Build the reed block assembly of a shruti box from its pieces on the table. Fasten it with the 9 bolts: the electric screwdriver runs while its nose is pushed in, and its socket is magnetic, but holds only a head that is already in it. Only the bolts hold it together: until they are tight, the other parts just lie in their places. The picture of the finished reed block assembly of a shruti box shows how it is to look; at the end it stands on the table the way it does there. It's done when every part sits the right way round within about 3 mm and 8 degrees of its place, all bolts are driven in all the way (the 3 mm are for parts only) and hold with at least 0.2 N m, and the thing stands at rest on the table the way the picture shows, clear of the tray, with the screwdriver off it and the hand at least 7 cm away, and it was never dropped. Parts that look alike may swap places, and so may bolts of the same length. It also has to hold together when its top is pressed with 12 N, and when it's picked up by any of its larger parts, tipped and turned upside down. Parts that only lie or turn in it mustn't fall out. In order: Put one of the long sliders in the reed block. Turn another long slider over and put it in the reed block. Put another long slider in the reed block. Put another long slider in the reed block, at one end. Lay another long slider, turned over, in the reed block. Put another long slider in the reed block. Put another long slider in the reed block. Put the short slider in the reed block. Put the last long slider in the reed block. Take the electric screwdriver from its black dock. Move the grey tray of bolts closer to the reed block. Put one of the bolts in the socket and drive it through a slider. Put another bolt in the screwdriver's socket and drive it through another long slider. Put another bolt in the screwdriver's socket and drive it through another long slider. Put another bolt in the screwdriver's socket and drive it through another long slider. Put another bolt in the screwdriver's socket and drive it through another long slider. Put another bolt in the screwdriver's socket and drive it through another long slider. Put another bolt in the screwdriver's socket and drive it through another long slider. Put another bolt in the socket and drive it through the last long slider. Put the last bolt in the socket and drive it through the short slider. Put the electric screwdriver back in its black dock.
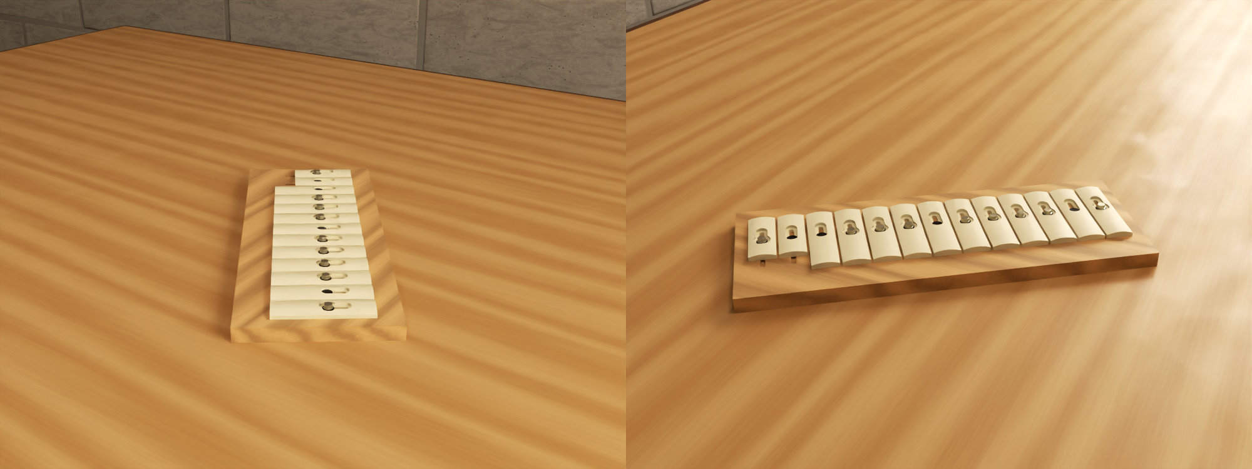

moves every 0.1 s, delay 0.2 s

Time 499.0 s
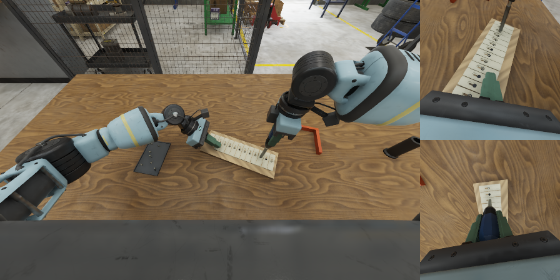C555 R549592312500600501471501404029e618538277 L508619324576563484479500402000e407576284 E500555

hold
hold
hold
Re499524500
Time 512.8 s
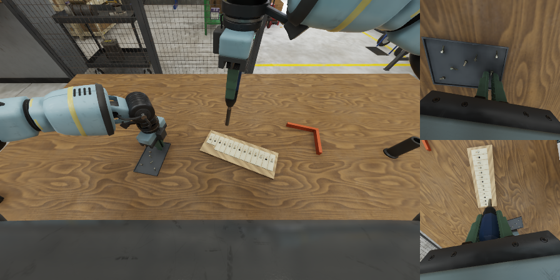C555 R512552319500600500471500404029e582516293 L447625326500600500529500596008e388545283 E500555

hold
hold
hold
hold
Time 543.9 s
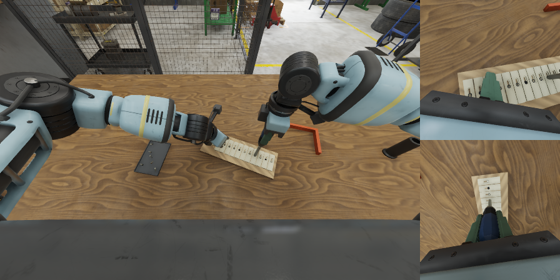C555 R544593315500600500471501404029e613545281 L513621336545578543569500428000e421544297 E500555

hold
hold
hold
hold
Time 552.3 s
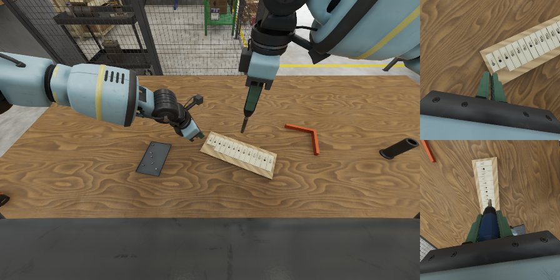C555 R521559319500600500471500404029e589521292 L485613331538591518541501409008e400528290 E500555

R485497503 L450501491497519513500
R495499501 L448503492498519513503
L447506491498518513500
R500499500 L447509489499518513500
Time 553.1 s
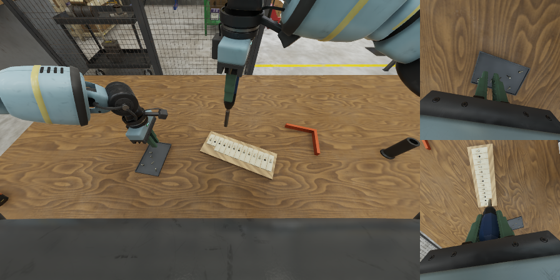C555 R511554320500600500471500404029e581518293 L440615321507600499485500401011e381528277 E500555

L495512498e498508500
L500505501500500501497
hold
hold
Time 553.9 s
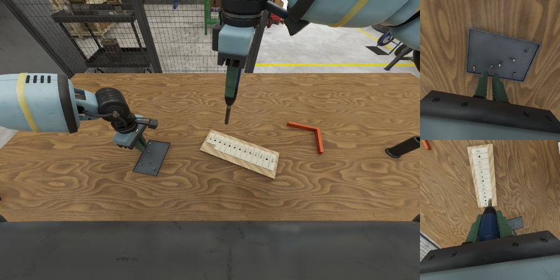C555 R511551319500600500471500404029e581515292 L433617319501600499478500402012e380528275 E500555

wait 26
L500501500500500500497
L502507500
L503513500
L503513500
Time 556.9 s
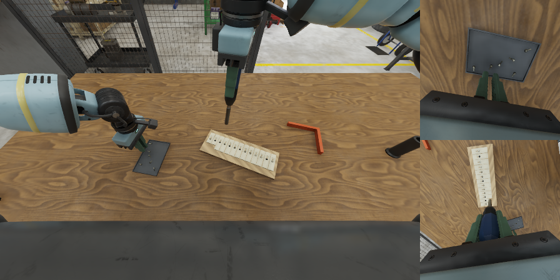C555 R511551319500600500471500404029e581515292 L434618319501600499478500402008e380529276 E500555

L502511501501501499500
hold
L500502500500500500500
hold
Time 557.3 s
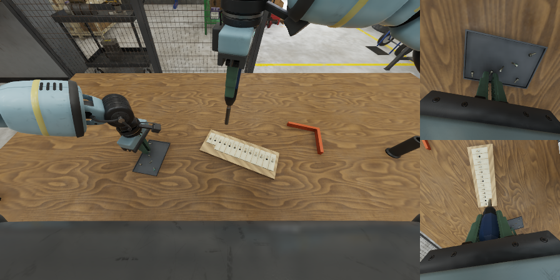C555 R511551319500600500471500404029e581515292 L435623319502600500477500403008e381531277 E500555

L500501500500500500503
L500501500500500500503
L500501500500500500496
hold
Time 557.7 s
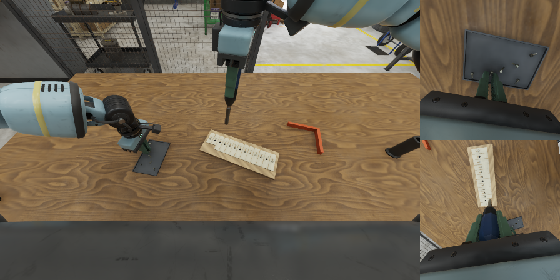C555 R511551319500600500471500404029e581515292 L435623319501600500477500403011e381531277 E500555

hold
hold
hold
hold
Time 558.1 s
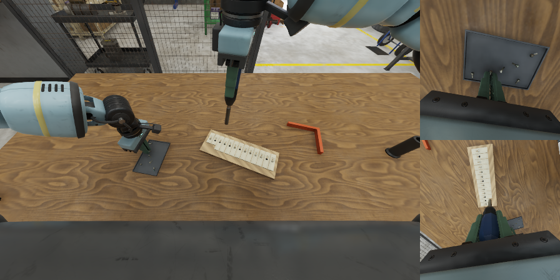C555 R511551319500600500471500404029e581515292 L435623319501600500477500403004e381531277 E500555

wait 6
L501501499
L502501499
L503501499
hold
L502501499500500500497
L502501499
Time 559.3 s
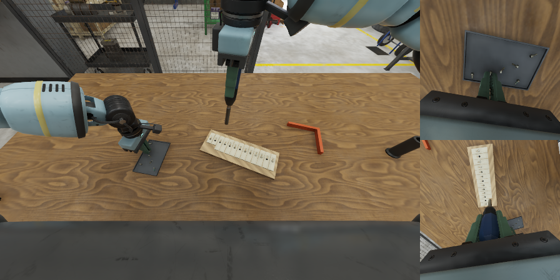C555 R511551319500600500471500404029e581515292 L435623319501600500477500403004e381531277 E500555

L502501500500500499500
hold
hold
L500501500500500500509
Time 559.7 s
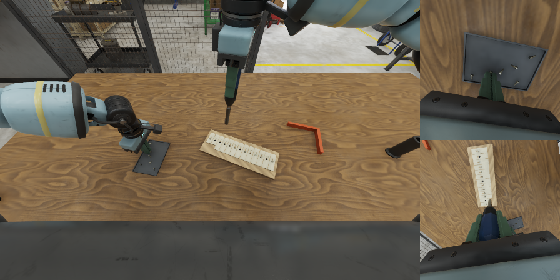C555 R511551319500600500471500404029e581515292 L436623319501600500477500403002e382531278 E500555

hold
hold
hold
hold
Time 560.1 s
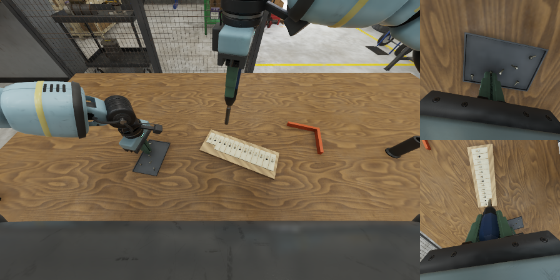C555 R511551319500600500471500404029e581515292 L436623319501600500477500403002e382531278 E500555

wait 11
L500499500
L502489500
L506478501499500498500
L523475502497503488500
L540477501494507477500e497505498
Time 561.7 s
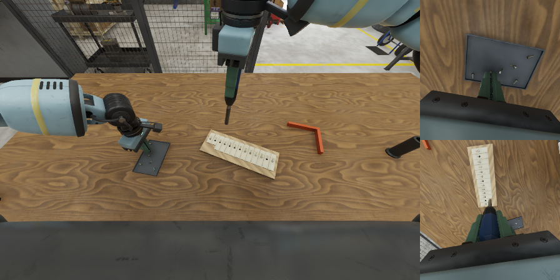C555 R511551319500600500471500404029e581515292 L437620319502600500477500403002e381530277 E500555

L548479501492508472500
L552479501491508471500
L553480500490508471500
L553480501489508471500
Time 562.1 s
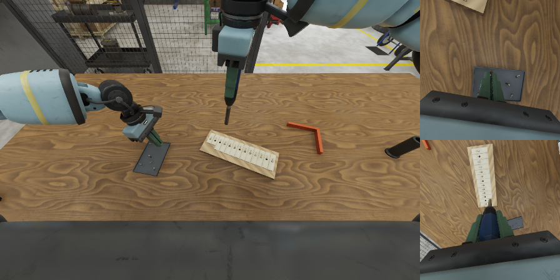C555 R511551320500600500471500404029e581515292 L454610320534593489468500405002e381532277 E500555

L553483501488508472500e522529516
L552486501487508473500
L551489501486508473500
L551491501486507474500
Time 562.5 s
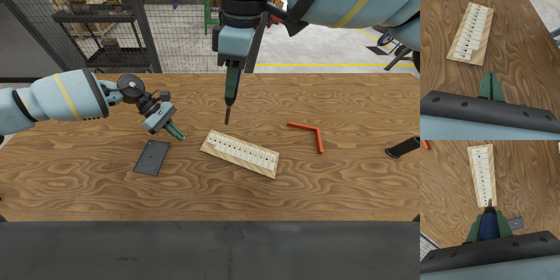C555 R511551319500600500471500404029e581515292 L480600320569563465455500411002e391547285 E500555

L550492502485507475500
R500501500 L547492501485507475500
R500509500 L539494499488506481500e550526507
R499517499500499500500 L531497497491504487500
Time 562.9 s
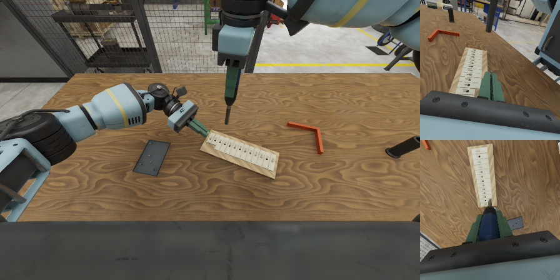C555 R511551319500600500471500404029e581515292 L502596321581523446445500417002e412565290 E500555

R500519499 L523499493495502493500
R501517499 L516501491
R501510499 L508501494
hold
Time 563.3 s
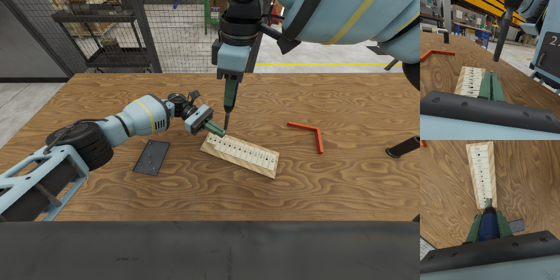C555 R511558319500600500472500404029e582518293 L512595319581508442441500419002e423570291 E500555

L500500499
hold
hold
hold
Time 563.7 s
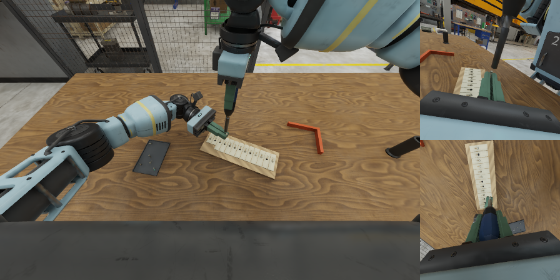C555 R512560319500600500472500404029e583520293 L513595318581508442442500419002e423570291 E500555

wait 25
R502502499
R505506498
R505507499500501500500
R503505500
R500503500
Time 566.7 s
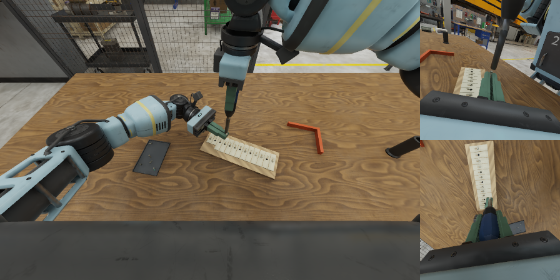C555 R513561319500600500472500404029e584520293 L513595318581509442442500419002e423570291 E500555

R499502500
R500504500 L500499500
R500506500
R500506500 L500498500500500499509
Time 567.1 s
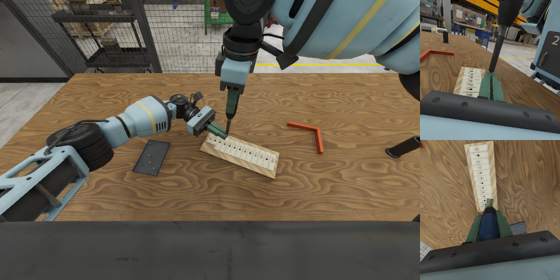C555 R513563319500600500471500404029e585521293 L513596318581509442442500419002e423570291 E500555

R500505500 L500497500
hold
hold
hold
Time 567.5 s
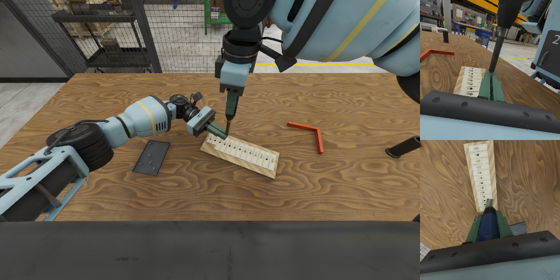C555 R513564319500600500471500404029e585522293 L513596318581509442442500419003e423570291 E500555

hold
R500501500
R500498500
R500497500
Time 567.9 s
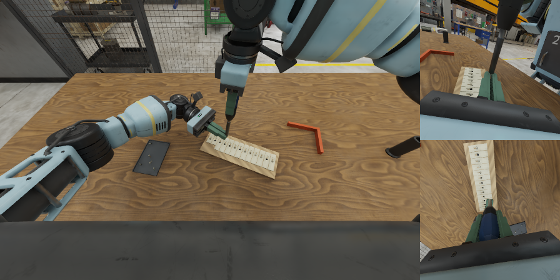C555 R513564319500600500471500404029e585522293 L513596318581509442442500419003e423570291 E500555

hold
hold
hold
hold
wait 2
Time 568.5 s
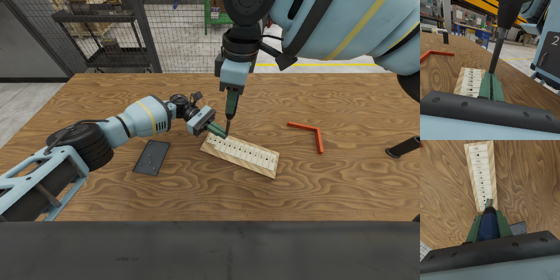C555 R513563319500600500471500404029e585522293 L513595318581508442442500419002e423570291 E500555

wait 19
L500500500500500500514
L500500500500500500510
hold
hold
hold
hold
hold
R500498500
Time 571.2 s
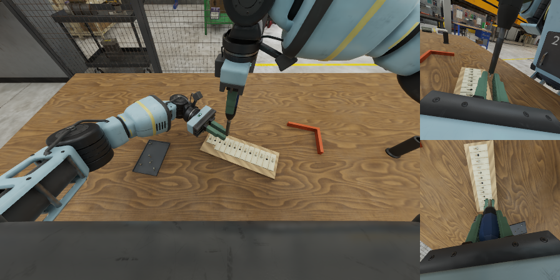C555 R513564319500600500471500404029e585522293 L513595318581508442442500419012e423570291 E500555

R500497500
R500497499 L495501505
L486503512500500500497
L485508512504500506509
L491516506511500516497
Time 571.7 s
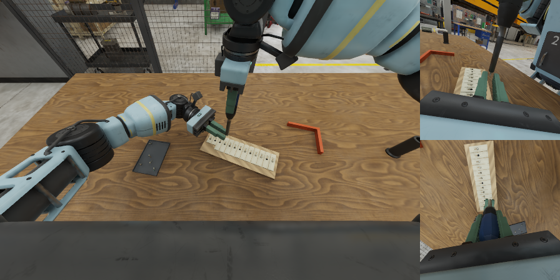C555 R513563319500600500471500404029e585522293 L512596319581509442442500419012e424570291 E500555

R507504500 L496522502516500522497
R517511499e517504496 L499526501518500524497e493472507
R526518498 L501526501516500523497
R531522497 L502524501514500519500
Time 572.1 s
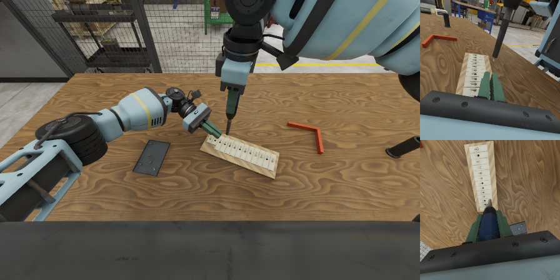C555 R514564319500600500471500404029e586522293 L508602322577533445442500419007e421564293 E500555

R533525496 L501522500509500513500
R535525496 L500518500
R531523496 L500513500501500501500
R523521497e520509489 L501508499
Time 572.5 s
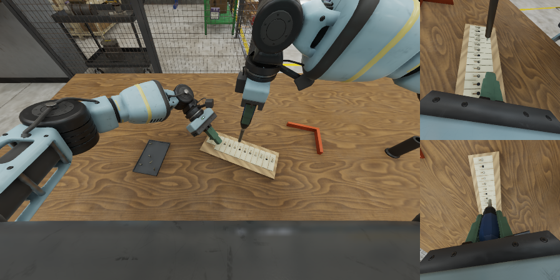C555 R527574318500600501471501404029e598528289 L508613323563563455442500419000e422557295 E500555

R513519499 L501504500
R504516500 L500504500
R501511500 L499503500
hold
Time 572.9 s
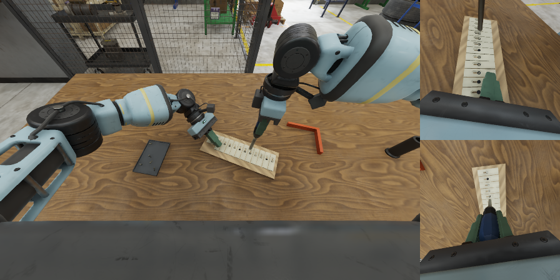C555 R537584316500600500471500404029e607533284 L509618323563564455442500419000e423559295 E500555

R500499500
hold
hold
hold
hold
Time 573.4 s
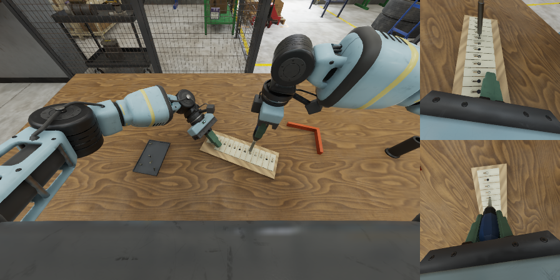C555 R538587316500600500471500404029e608535284 L508618323563564455442500419000e423559295 E500555

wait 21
R501501500 L500502500
R502503500
R502504499 L500503500
R502503499
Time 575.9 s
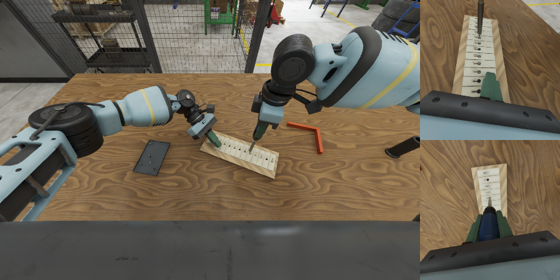C555 R538587317500600500471500404029e608535284 L508618323563564455442500419000e423559295 E500555

R501502500
R500501500
R500501500
R500501500
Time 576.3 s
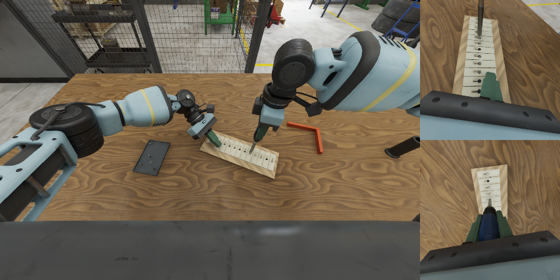C555 R539589316500600500471500404029e609536284 L508618323563563455442500419000e423559295 E500555

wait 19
R500500500
R500498500
R500497500
hold
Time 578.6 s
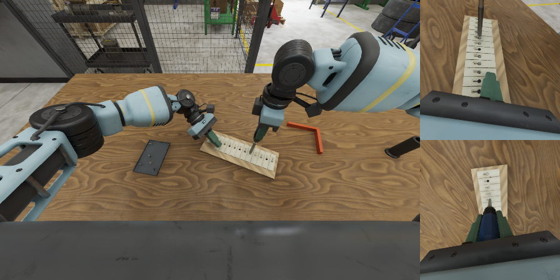C555 R539589316500600500471500404029e609536284 L509618323563563455442500419000e423559295 E500555

R499498500
R499499500
R499501500
R499502500
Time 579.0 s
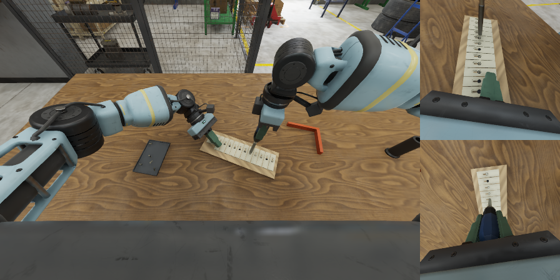C555 R538588316500600500471500404029e609536284 L509618323563563455442500419000e423559295 E500555

R500502500
R500502500
hold
hold
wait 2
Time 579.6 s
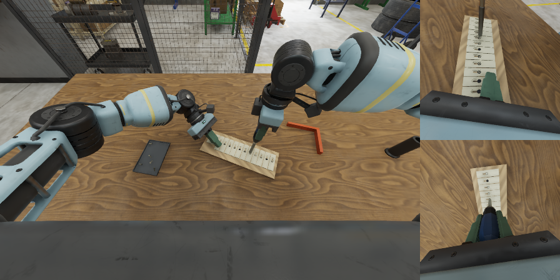C555 R538589316500600501471501404029e609536284 L509618323563563455442500419000e423559295 E500555

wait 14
R500500500
R501499501
R502498501
R502498501
hold
hold
R500501501
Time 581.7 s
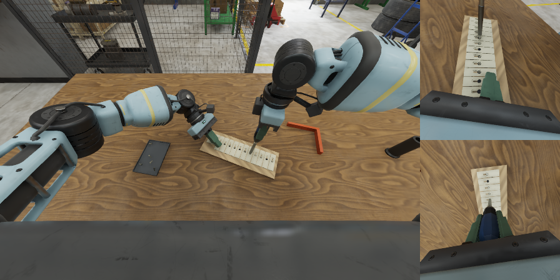C555 R539588316500600500471500404029e609536284 L509618323563563455442500419000e423559295 E500555

hold
R500502500
hold
hold
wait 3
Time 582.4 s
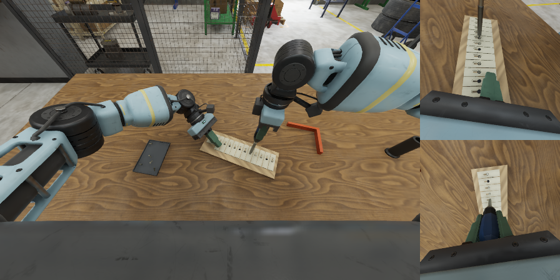C555 R539589316500600501471501404029e609536284 L509618323563563455442500419000e423559295 E500555

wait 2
R500500501
R500497501
R499494501
R496494501
R495497501
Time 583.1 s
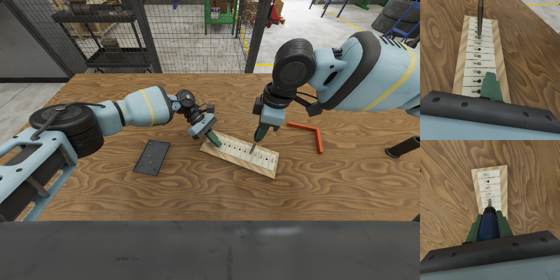C555 R539588316500600500471500404029e609536284 L509618323563563455442500419000e423559295 E500555

R497499501
hold
hold
hold
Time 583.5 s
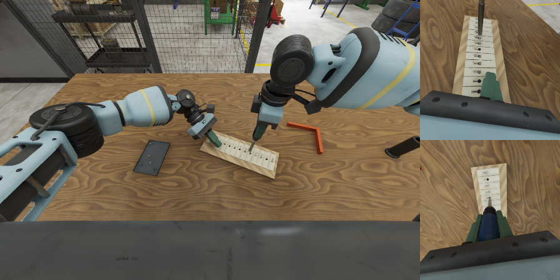C555 R537587317500600500471500404029e608535284 L509618323563563455442500419000e423559295 E500555

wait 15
R500500500
R502502499
R504503498
R503503499
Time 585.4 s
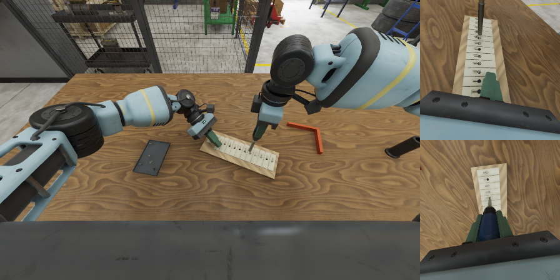C555 R538587316500600500471500404029e608536284 L509618323563563455442500419000e423559295 E500555

hold
R499501501
R499501500e499497500
R500501500
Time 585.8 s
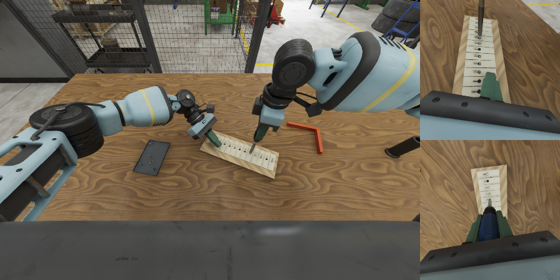C555 R539589316500600500471500404029e609536284 L509618323563563455442500419000e423559295 E500555

R500502500
hold
hold
L500503500
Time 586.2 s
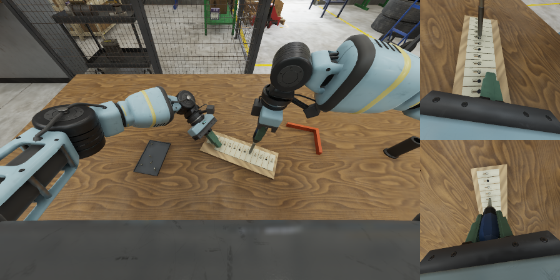C555 R538590317500600501471501404029e609537284 L509619323563563455442500419000e424560295 E500555

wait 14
R500500500
R500498501
R501497501
hold
R501499500
R500501500
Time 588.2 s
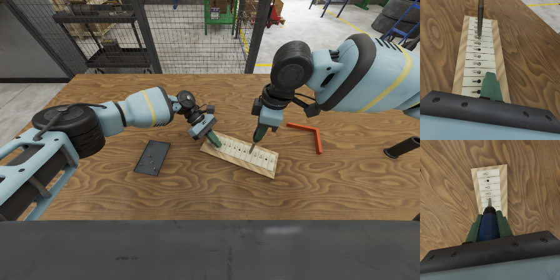C555 R539589317500600500471500404029e609536284 L509619323563563455442500419000e424560295 E500555

hold
R500502501
R500502501
hold
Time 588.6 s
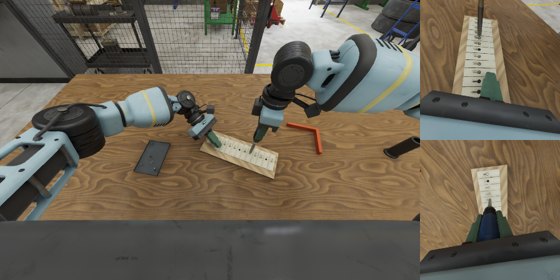C555 R539590316500600500471500404029e609537284 L509619323563563455442500419000e424560295 E500555

hold
hold
hold
hold
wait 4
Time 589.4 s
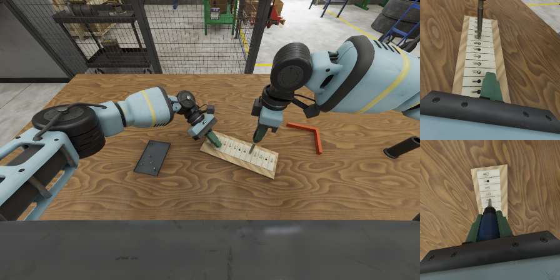C555 R539590317500600500471500404029e609537284 L509619323563563455442500419000e424560295 E500555

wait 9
R500500500
R500501500
R500502499
hold
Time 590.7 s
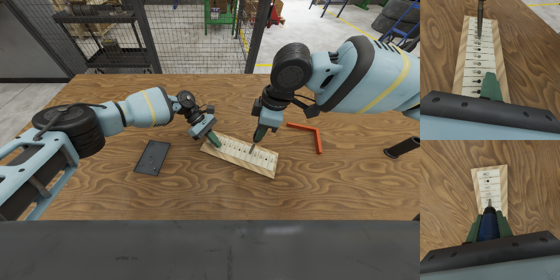C555 R539590317500600500471500404029e609537284 L509619323563563455442500419000e424560295 E500555

R500501500
hold
hold
hold
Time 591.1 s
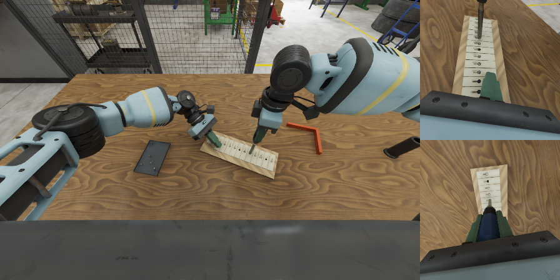C555 R539591316500600500471500404029e609537284 L509619323563563455442500419000e424560295 E500555

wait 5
R500500500
R500501500
hold
R500502500
hold
R500502500499499500500
hold
hold
hold
hold
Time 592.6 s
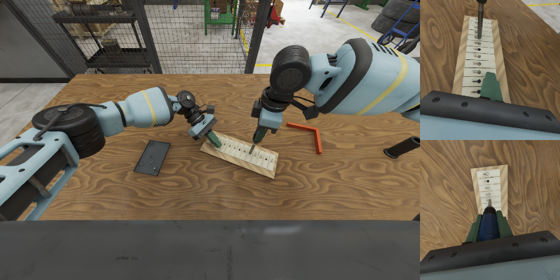C555 R539591316500600500472500404029e609537284 L509619323563563455442500419000e424560295 E500555

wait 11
R500503499
R500504499
hold
R500504500
R500505500
hold
